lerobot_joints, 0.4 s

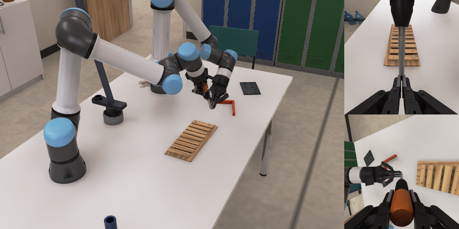R joints 34 14 105 140 65 41, 434 124 220, 3 54 -84, -1 -84 -54, 33. L joints -22 5 139 119 46 57, 439 245 75, -2 -76 -65, -100 2 0, 2. Camera 1014 -1300 1013, -40 76 -52, 89 45 -2
{"right_j1.pos": 34.4, "right_j2.pos": 13.9, "right_j3.pos": 105.2, "right_j4.pos": 140.3, "right_j5.pos": 64.6, "right_j6.pos": 40.7, "right_grip.pos": 39, "left_j1.pos": -21.6, "left_j2.pos": 4.5, "left_j3.pos": 138.6, "left_j4.pos": 118.6, "left_j5.pos": 45.7, "left_j6.pos": 57.0, "left_grip.pos": 2}

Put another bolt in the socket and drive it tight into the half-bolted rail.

{"right_j1.pos": 34.3, "right_j2.pos": 13.8, "right_j3.pos": 105.2, "right_j4.pos": 140.2, "right_j5.pos": 64.4, "right_j6.pos": 40.7, "right_grip.pos": 17, "left_j1.pos": -21.3, "left_j2.pos": 3.7, "left_j3.pos": 138.4, "left_j4.pos": 117.8, "left_j5.pos": 45.3, "left_j6.pos": 57.4, "left_grip.pos": 0}
